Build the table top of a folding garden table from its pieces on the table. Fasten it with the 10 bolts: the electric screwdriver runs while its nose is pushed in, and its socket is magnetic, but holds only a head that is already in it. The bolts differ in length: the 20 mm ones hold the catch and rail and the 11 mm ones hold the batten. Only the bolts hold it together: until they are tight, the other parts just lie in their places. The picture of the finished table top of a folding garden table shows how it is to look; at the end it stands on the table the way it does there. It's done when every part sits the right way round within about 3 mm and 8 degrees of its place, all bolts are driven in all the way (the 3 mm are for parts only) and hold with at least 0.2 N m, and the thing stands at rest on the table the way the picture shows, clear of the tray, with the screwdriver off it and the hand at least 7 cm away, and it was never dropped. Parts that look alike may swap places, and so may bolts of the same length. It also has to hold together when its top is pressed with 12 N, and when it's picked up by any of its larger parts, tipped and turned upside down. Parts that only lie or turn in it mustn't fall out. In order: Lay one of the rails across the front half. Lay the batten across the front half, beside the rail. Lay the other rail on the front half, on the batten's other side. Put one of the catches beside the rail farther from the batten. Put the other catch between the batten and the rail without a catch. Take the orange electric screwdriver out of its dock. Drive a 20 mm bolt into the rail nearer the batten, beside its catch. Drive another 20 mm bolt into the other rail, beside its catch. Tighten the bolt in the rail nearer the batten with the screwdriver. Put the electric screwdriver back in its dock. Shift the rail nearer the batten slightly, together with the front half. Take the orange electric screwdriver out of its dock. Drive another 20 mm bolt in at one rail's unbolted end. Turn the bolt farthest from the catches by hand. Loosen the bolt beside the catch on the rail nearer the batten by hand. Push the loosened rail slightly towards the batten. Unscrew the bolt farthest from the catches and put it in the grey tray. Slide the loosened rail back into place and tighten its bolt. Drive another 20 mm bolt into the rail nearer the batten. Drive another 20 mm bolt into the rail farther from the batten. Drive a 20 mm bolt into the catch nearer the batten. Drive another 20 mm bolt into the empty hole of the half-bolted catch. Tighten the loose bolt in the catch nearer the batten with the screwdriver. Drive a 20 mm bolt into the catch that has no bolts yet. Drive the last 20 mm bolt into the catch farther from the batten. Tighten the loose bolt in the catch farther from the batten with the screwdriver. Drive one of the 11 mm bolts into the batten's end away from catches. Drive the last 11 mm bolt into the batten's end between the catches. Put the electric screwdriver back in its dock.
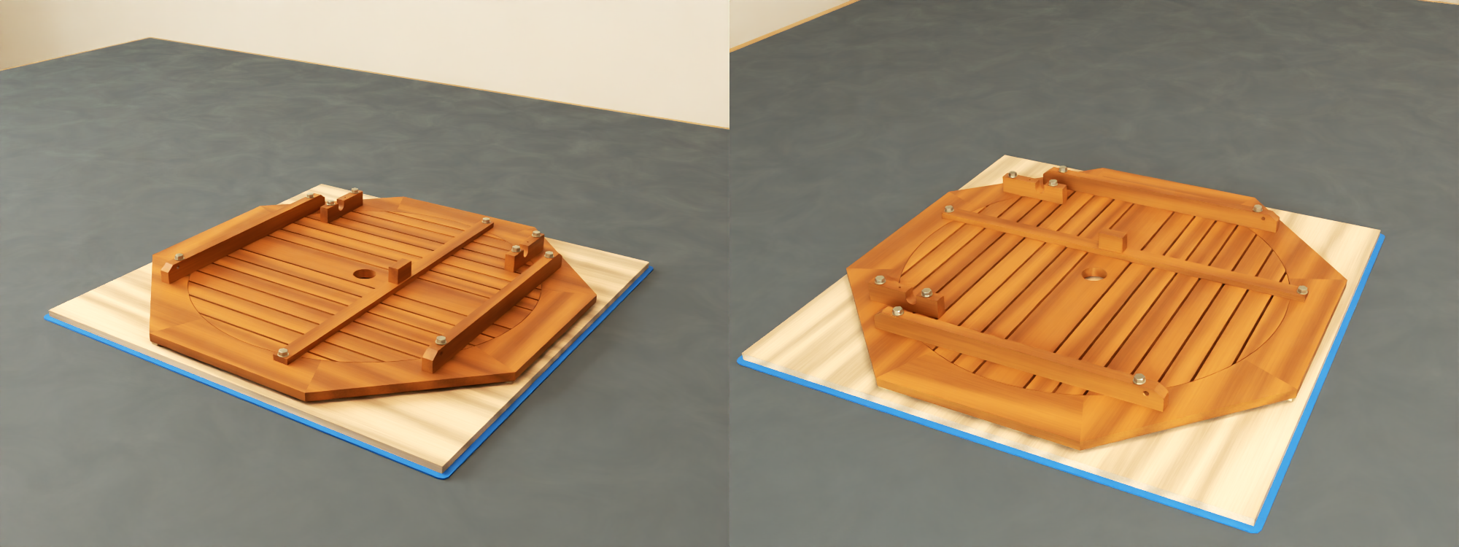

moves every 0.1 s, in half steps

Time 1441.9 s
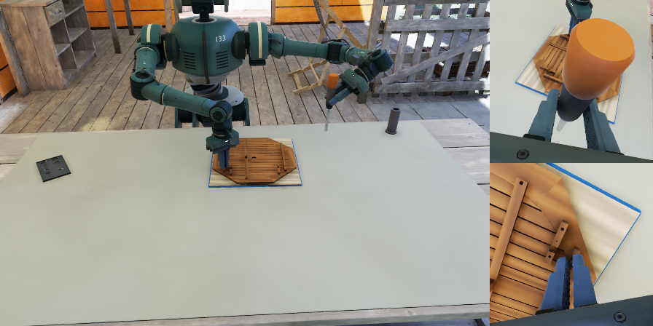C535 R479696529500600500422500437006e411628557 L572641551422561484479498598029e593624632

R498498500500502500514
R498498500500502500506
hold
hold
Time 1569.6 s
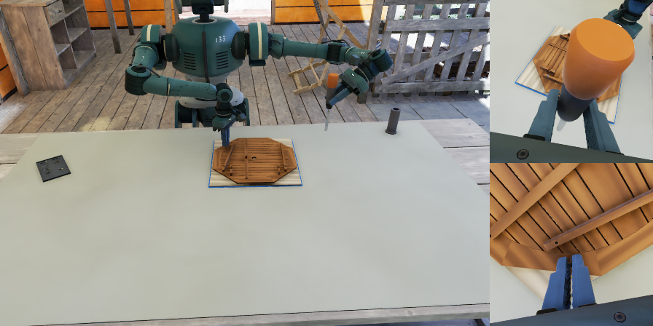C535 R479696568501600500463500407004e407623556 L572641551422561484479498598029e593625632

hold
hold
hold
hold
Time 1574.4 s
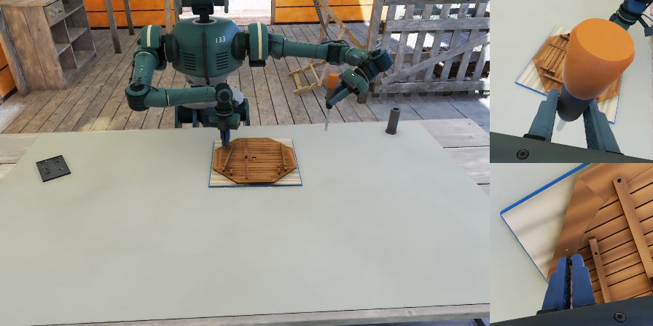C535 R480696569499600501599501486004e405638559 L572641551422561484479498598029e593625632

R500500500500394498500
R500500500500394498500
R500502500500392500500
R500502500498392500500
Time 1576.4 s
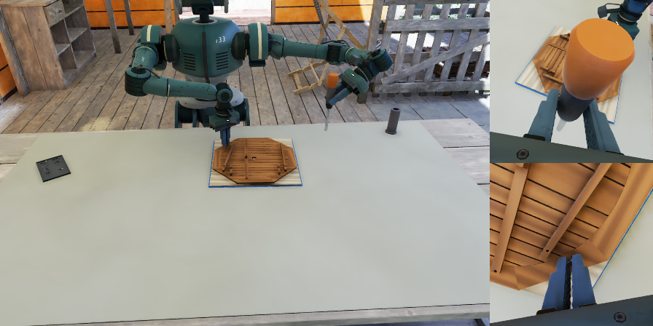C535 R479696568500600500427500432004e407624556 L571641551422561484479498598029e593625632

R500502498498400498500
R500502498500438500500
R502502498500478500500
hold
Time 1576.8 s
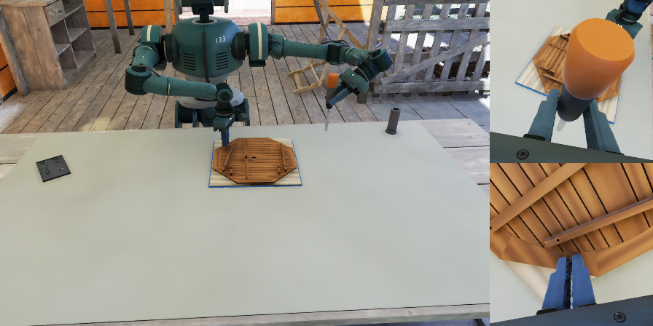C535 R479696568500600501467500406004e407622556 L572641551422561484479498598029e593625632

hold
hold
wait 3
R502502500500502498514
R502502500500502498507
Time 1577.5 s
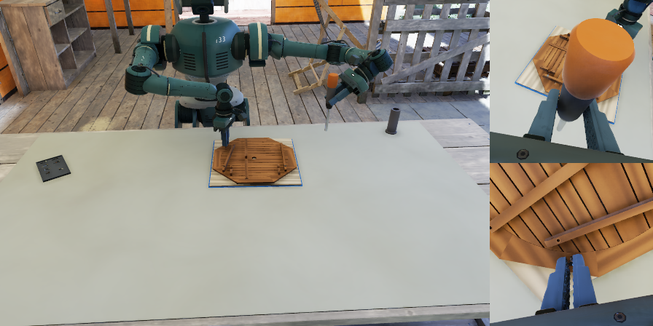C535 R479696568500600501467501406010e407623556 L572641551422561484479498598029e593625632

R500500500
hold
R500498500498510500500
R500500500498548500500
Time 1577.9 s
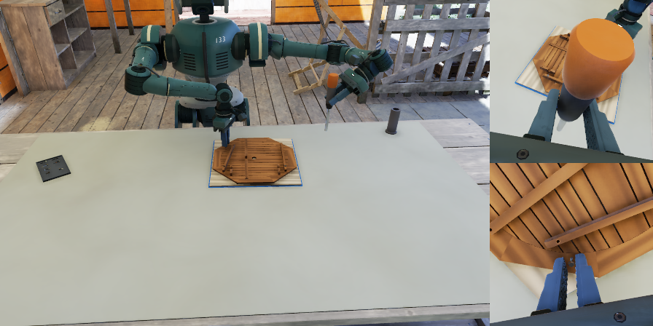C535 R479696568501600500464500407011e407623556 L572641551422561484479498598029e593625632

R500500500500588500500
R498500500502604500500
R500500500500606500500
R500500500500608500500
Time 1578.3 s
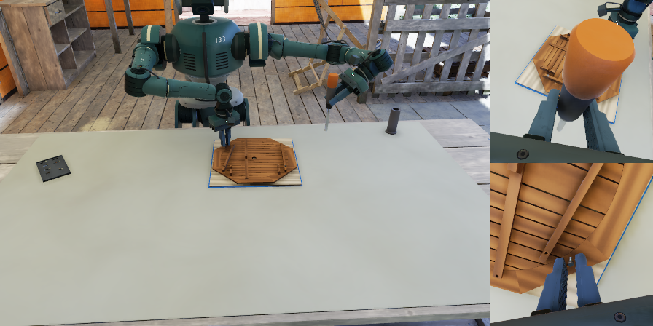C535 R479696568501600500411500454011e406624557 L572641551422561484479498598029e593625632

R500500500500608500500
R500500500500606500500
R500500500500606500500
R500500500500606500500
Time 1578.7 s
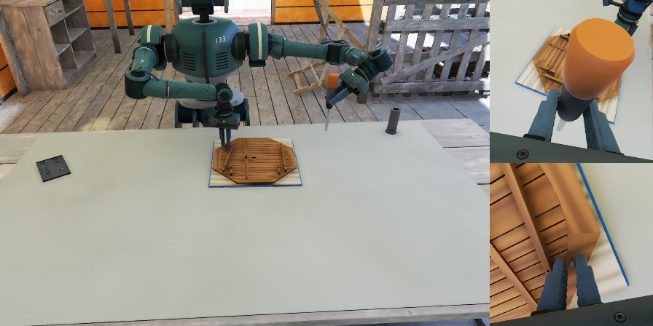C535 R478696568500600499405500532011e406627557 L572641551422561484479498598029e593625632

R500500500500606500500
R500500500500608500500
R500500500500608500500e498504502
R500500502500606500500
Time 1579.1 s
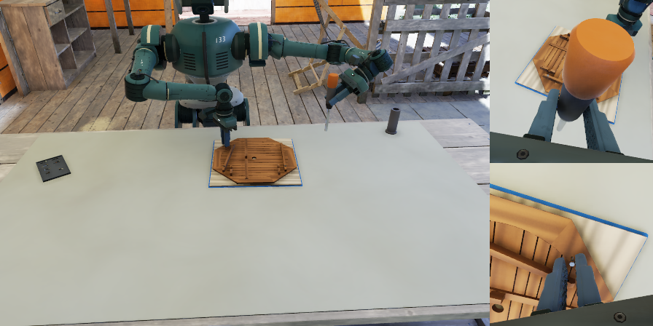C535 R478696569500600500458500591011e406629557 L572641551422561484479498598029e593625632

R500500502500606500500
R500500500500608500500
R500500500500608500500
R500500500498606500500
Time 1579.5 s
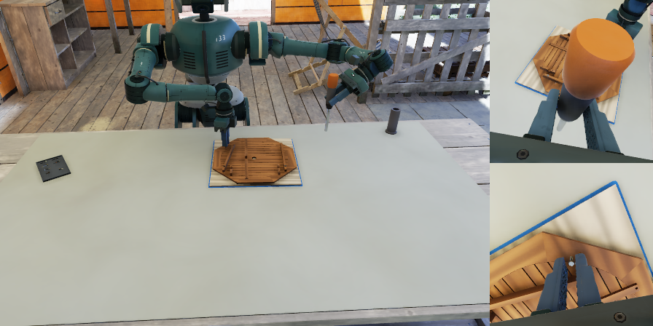C535 R479696569499600500536500593011e405632558 L572641551422561484479498598029e593624632

R500500500498606500500
R500500500500606500500
R500500500500606500500
R498500500500608500500
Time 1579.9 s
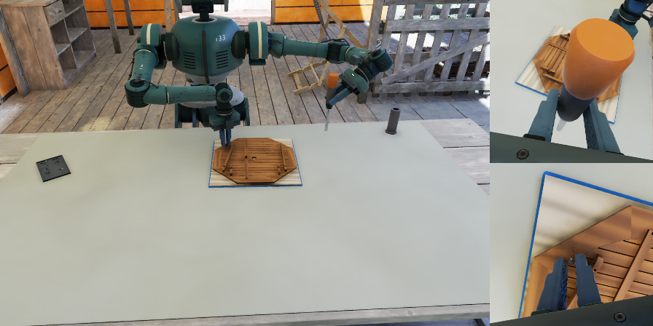C535 R480696569499600500592501539011e405635558 L572641551422561484479498598029e593624632

R500500500500608500500
R500500500500606500500
R500500500500606500500
R498500500500606500500
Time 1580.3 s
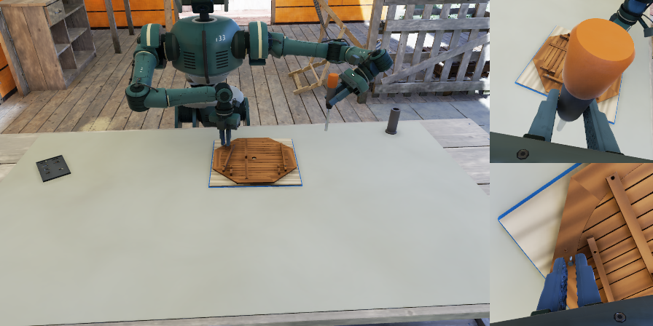C535 R480696569500600500592500460011e405640560 L572641551422561484479498598029e593624632

R500500500500596500500
R500500502500558500500
R500500500500520500488
hold
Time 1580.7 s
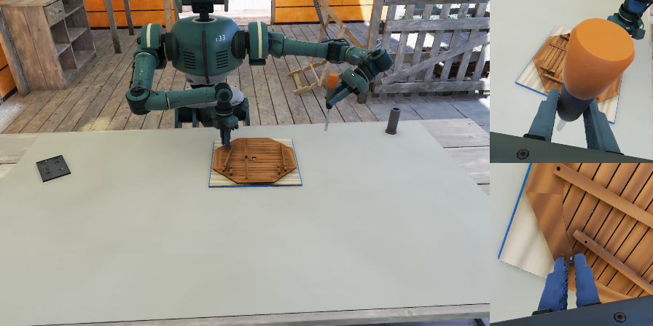C535 R480696568500600500564500424005e404643561 L572641551422561484479498598029e593624632

hold
hold
R500500500500490500500
R500500500500450500500
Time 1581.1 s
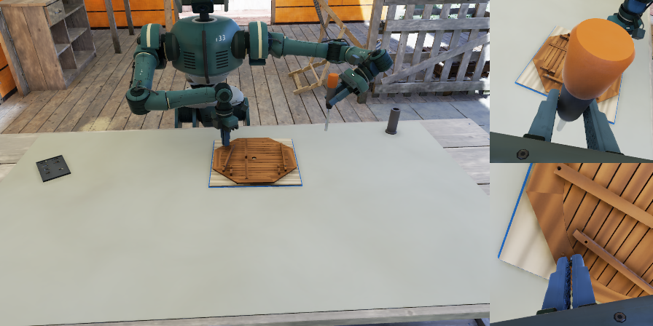C535 R480696568500600500567500425004e404643561 L572641551422561484479498598029e593624632

R500500500500412500500
R500500500500396500500
R500500500500394500500
R500500500500394500500
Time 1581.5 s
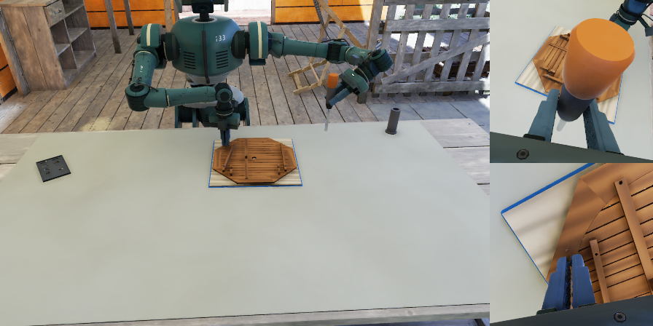C535 R480696569499600501599501488004e405638559 L572641551422561484479498598029e593624632

R500500498500394500500
R500500498500394500500
R500500498498394500500
R500500498498392498500
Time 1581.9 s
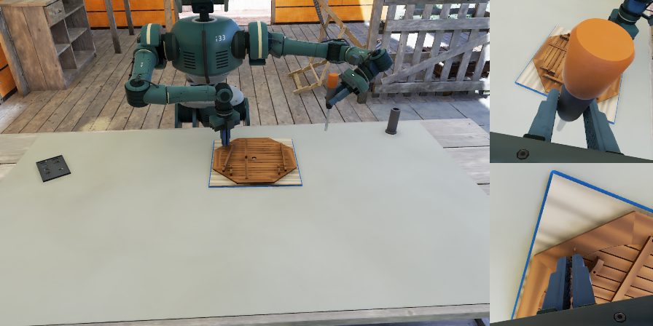C535 R479696569499600500578501563004e405634558 L572641551422561484479498598029e593624632

R500500498500392498500
R500500498500394500500
R500500500498394500500
R500500500498392500500
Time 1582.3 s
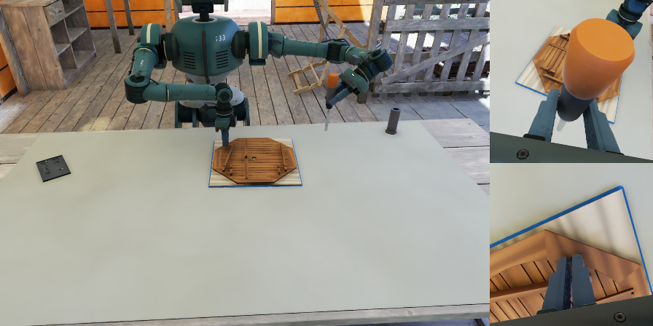C535 R479696569499600499508501600004e405630557 L572641551422561484479498598029e593624632

R500500500500392500500
R500500500500394500500
R500502500500394500500
R502502500500392500500
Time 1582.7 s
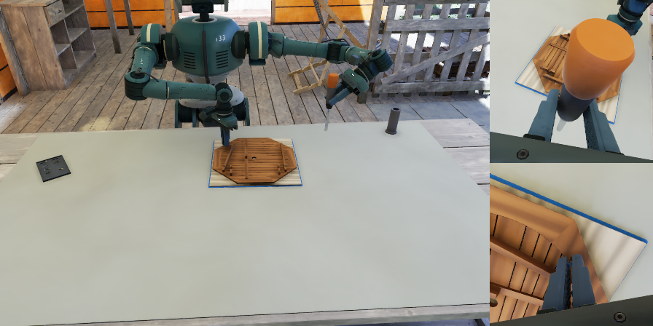C535 R478696569500600499434501575004e406627557 L572641551422561484479498598029e593624632

R502502498500392500500
R502502498500394500500
R502502498500394500500
R502502498500394500500
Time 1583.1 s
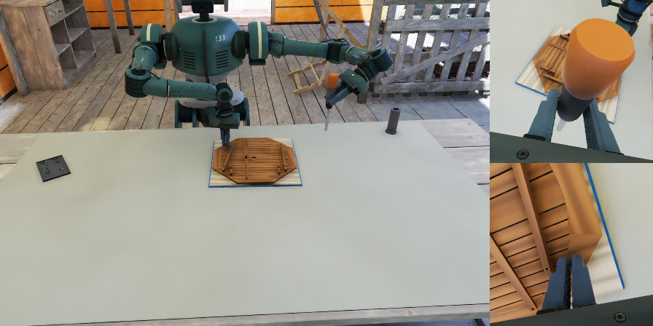C535 R478696568500600500400500504004e407625557 L571641551422561484479498598029e593624632

R502502498500394498500
R502502498500394498500
R500502500498392498500
R500502500498392500500
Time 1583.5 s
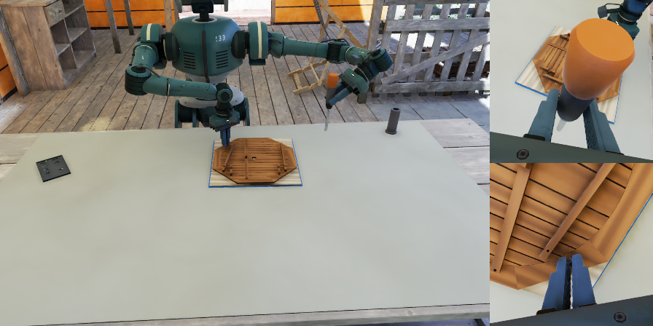C535 R479696568501600500428500431004e407623557 L572641551422561484479498598029e593624632

R502502498500404500500
R502502498500442500500
hold
hold
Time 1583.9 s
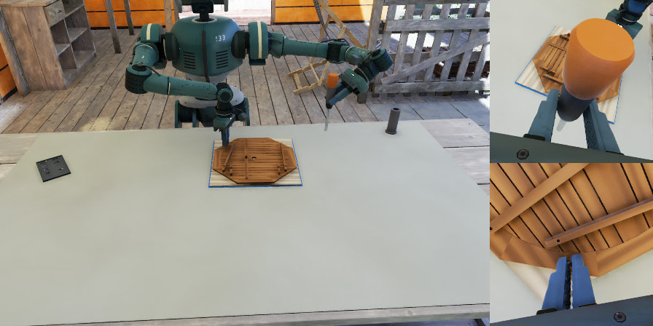C535 R479696568500600500467500406004e408622556 L572641551422561484479498598029e593624632

hold
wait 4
R500502498500502498514
R500502498500502498507
hold
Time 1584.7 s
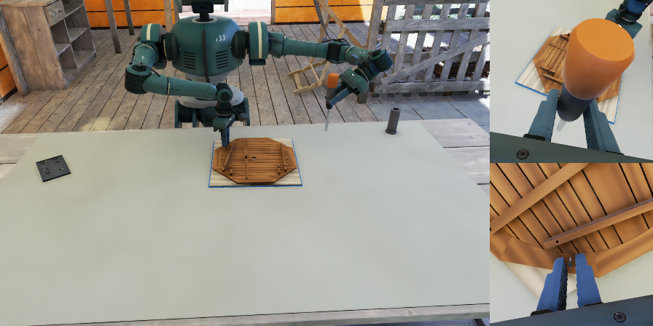C535 R479696568501600500466501406011e407622556 L572641551422561484479498598029e593624632

R500500502500500500500
R500500502500510500500
R500498500500548500500
R500498500500588500500
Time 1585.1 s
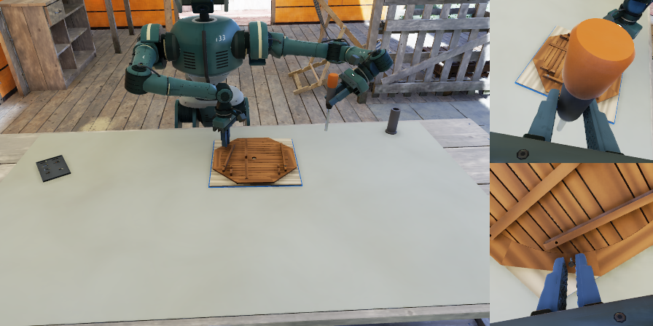C535 R479696568501600500452500412011e407622556 L572641551422561484479498598029e593624632

R500500500500604500500
R500500500500606500500
R500498500500608500500
R500500500500608500500
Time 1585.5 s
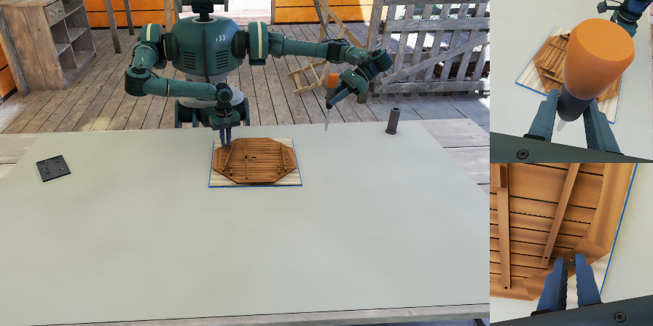C535 R479695568501600500404500473011e407624557 L572641551422561484479498598029e593624632

R500500500500606500500
R500500500500606500500
R500500502500608500500
R500500502500608500500
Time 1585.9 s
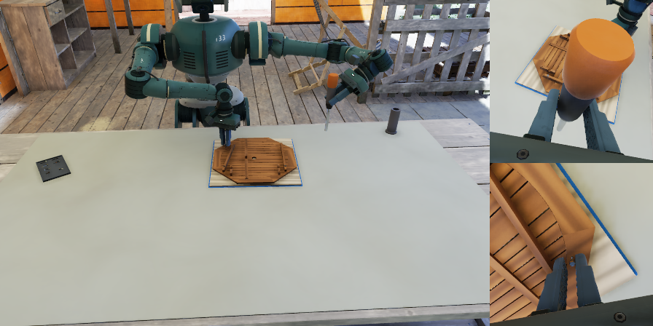C535 R478696569500600499414500551011e406627557 L572641551422561484479498598029e593624632

R500500500500606500500
R500500500500606500500
R500500500500606500500
R500500500500606500500
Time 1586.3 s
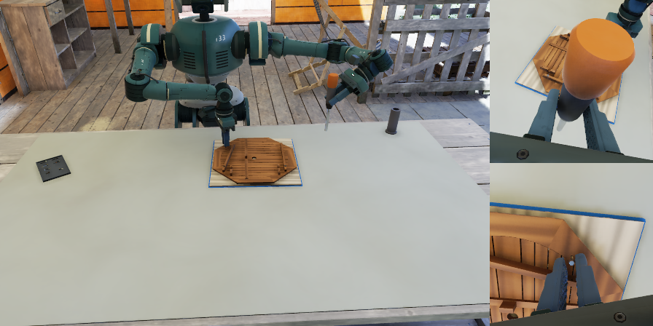C535 R479695569500600499476500597011e406629557 L572641551422561484479498598029e593624632

R498500500500608500500
R500500500500608500500e500508500
R500500500500606500500
R500500500500606500500
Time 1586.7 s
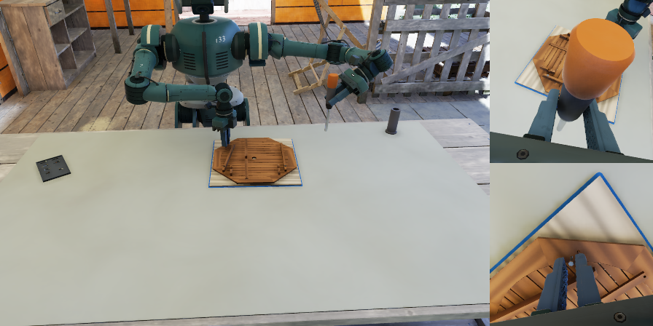C535 R479696569500600500554500584011e405632557 L572642551422561484479498598029e593625632

R498500500500608500500
R498502500500608500500
R500500500500606502500
R500500500500606502500
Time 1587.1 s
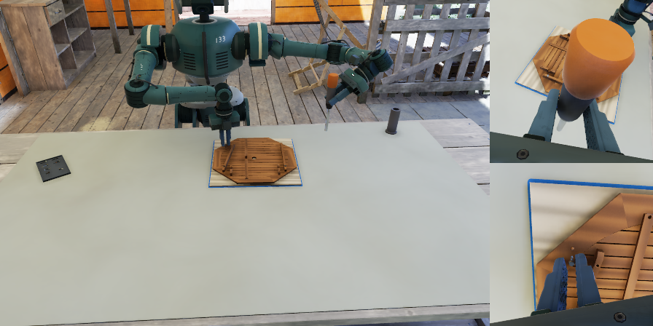C535 R480696569499600500598501519011e405636558 L572641551422561484479498598029e593625632

R500500500500606500500
R500500500500606500500
R500500500500606500500
R500500500500598500500
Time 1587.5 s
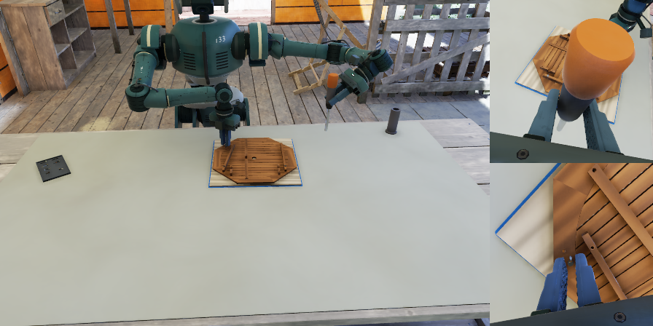C535 R480696568500600501582501443011e405640559 L572641551422561484479498598029e593625632

R500500502500558500500
R500500500500520500488
hold
hold
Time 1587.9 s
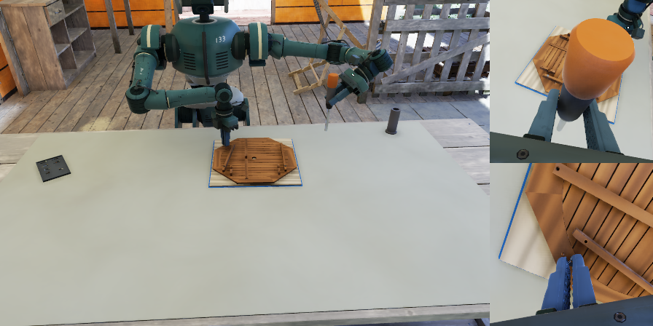C535 R480696568500600501564501423005e404642560 L572641551422561484479498598029e593625632

hold
R500500500498488500500
R500500500498450500500
R500500500500412500500
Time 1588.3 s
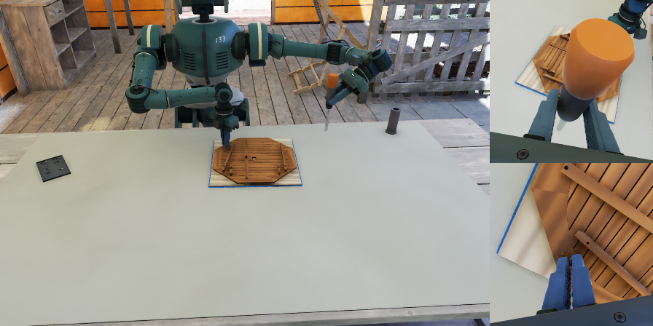C535 R480696569500600500576500435004e405641560 L572641551422561484479498598029e593625632

R500500500500396500500
R500500500500394500500
R500500500500394500500
R500500500500394500500
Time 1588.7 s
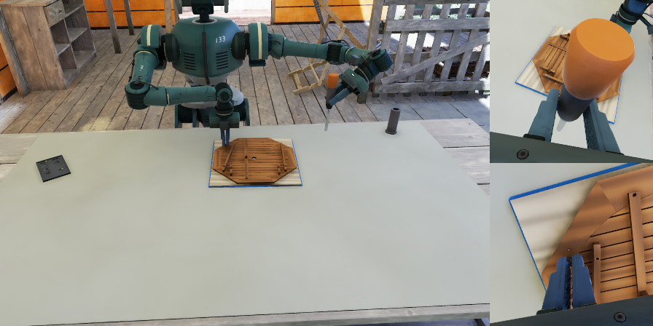C535 R480695569499600501600501508004e405636558 L572641551422561484479498598029e593625632

R500500500500392500500
R500500500500392500500
R502500500500394500500
R502500500498394500500
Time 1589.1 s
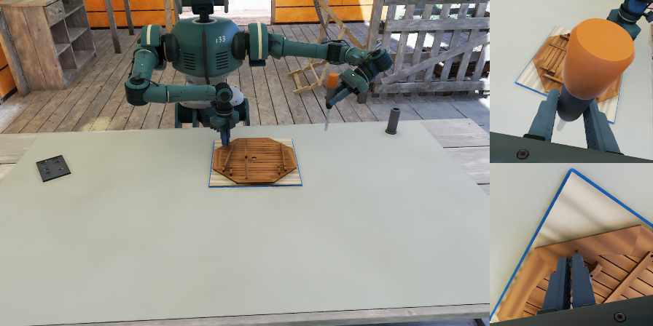C535 R479695569499600500563501578004e405632558 L572641551422561484479498598029e593625632

R502500500500394498500
R502500500500392498500
R502500500500392500500
R502500500500394500500
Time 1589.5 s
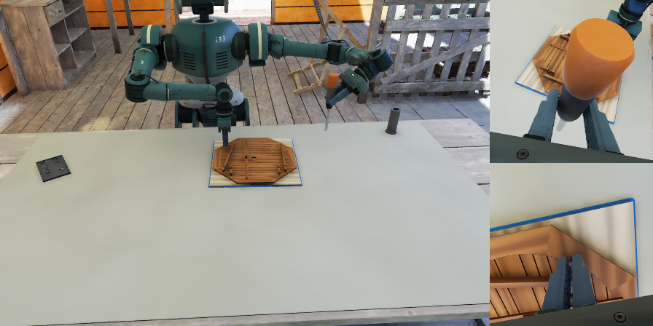C535 R479695569499600499488501599004e406629557 L572641551422561484479498598029e593625632

R502500500500394498500
R500502500500392498500
R502502500500392498500
R502502500500394500500
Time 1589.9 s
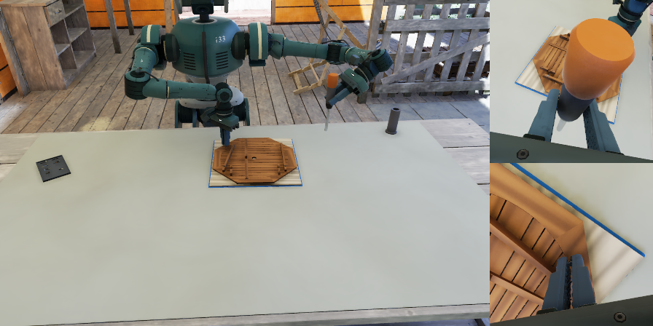C535 R478695569500600499420500560004e406627557 L572641551422561484479498598029e593625632

R500500500500394500500
R500500500500392500500
R500500500500392500500
R500500500500394500500
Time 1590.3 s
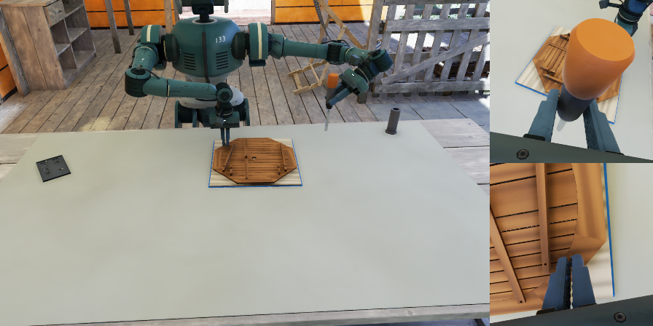C535 R478695568500600499401500483004e407624557 L572641551422561484479498598029e593625632

R500500500500394500500
R500500500500394500500
R500500500500394500500
R500500500500402500500
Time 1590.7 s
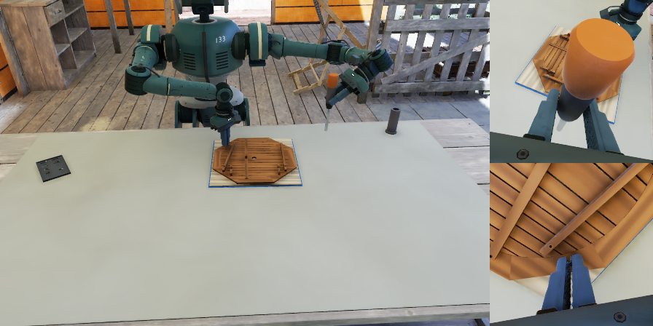C535 R479695568500600500443500418004e407623556 L572641551422561484479498598029e593625632

R500500500500442500500
R500500500500480500500
hold
hold
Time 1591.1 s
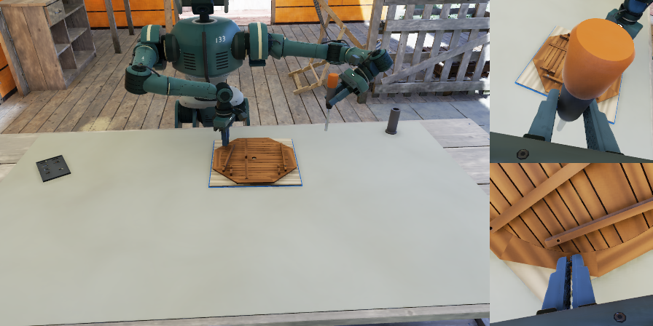C535 R479695568500600500467500406004e407622556 L572641551422561484479498598029e593625632

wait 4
R500500500500500500514
R500500500500500500507
hold
hold
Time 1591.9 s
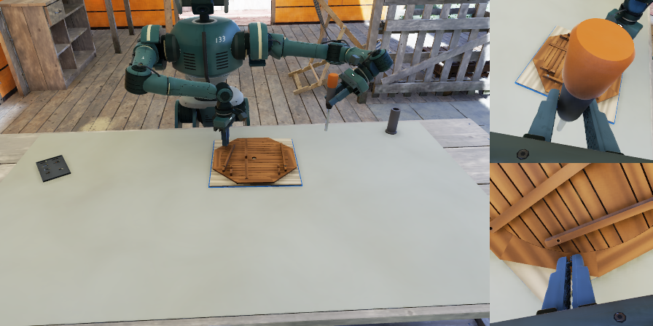C535 R479695568500600500467500406004e407622556 L572641551422561484479498598029e593625632

hold
hold
R500500500500520500500
R500500500500562500500
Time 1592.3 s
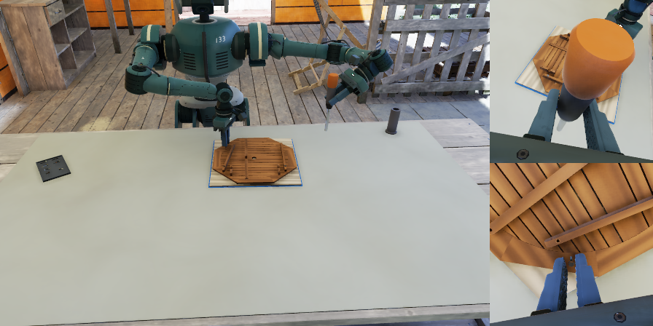C535 R479695568500600500461500408011e407622556 L572641551422561484479498598029e593625632

R500500500500596500500
R500500500500606500500
R500500500500606500500
R500500500500606500500
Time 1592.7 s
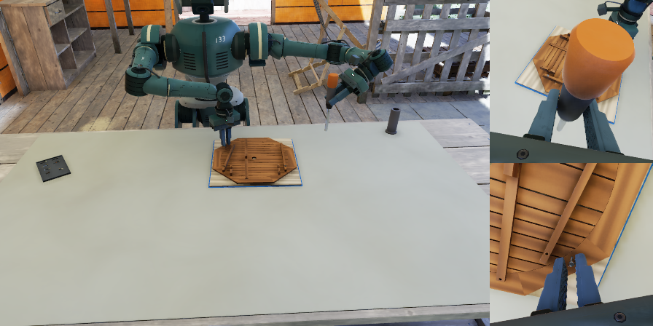C535 R479695568500600500409500459011e407624557 L572641551422561484479498598029e593625632

R500500500500608500500
R500500500500608500500
R500500500500606500500
R500500502500606500500
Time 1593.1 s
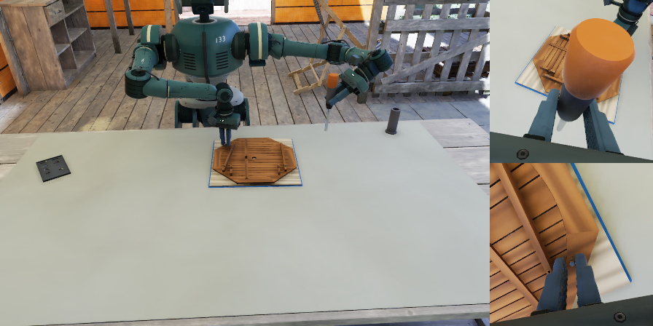C535 R478695569500600500407500538011e406626557 L572641551422561484479498598029e593625632

R500500502500608500500
R500500500498608500500
R500500498498606500500
R500500500500606500500e498506502
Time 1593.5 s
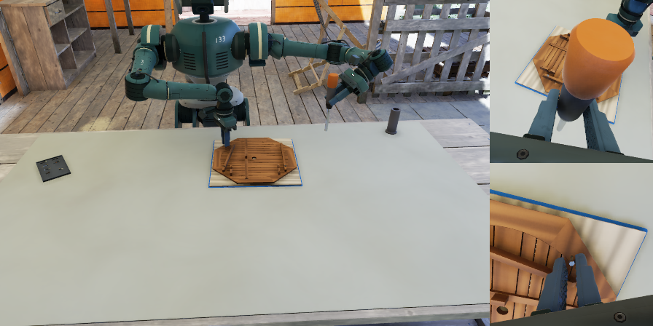C535 R479695569500600499463501593011e406629557 L572641551422561484479498598029e593625632

R498500500500606500500
R498500500500606500500
R500500500500608500500
R500500500500608500500
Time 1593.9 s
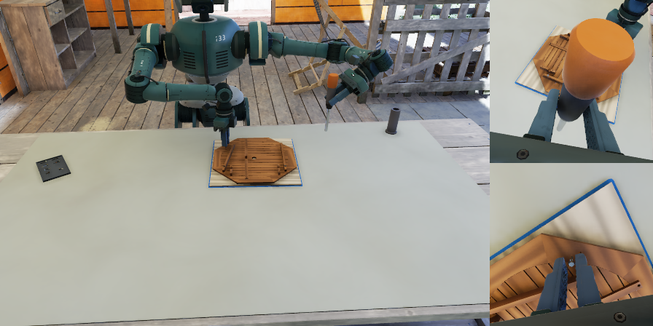C535 R479695569499600500542500591011e405631558 L572642551422561484479498598029e593624632

R500500500500606500500
R500500500500606500500
R500498500500606500500
R500500500500608500500
